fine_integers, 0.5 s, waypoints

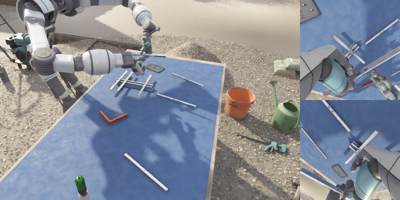R 756 -71 235, -4 100 -3, 11 -2 -99, 13, tips 24 34 134, 26 82 136, 9 54 92. L 706 48 236, -12 -98 -13, -20 -11 97, 10, tips 22 -41 153, 33 -72 155, 9 -72 155. Base. Camera 1240 -1421 968, -24 77 -59, 95 31 2
75607,-7087,23489,-15933,-1183,-531,1348,2401,3409,13370,2579,8198,13576,870,5394,9227,70638,4772,23591,16822,-2667,500,991,2156,-4134,15292,3343,-7169,15483,861,-7161,15473,0,0,0

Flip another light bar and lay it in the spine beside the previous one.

71823,-14869,19552,-17630,-6594,-597,1357,2408,3416,13370,2581,8205,13571,871,5431,9191,70231,3253,21981,17503,-9461,452,0,2357,-5538,14886,3272,-6460,15240,809,-6553,15214,7,-1,2
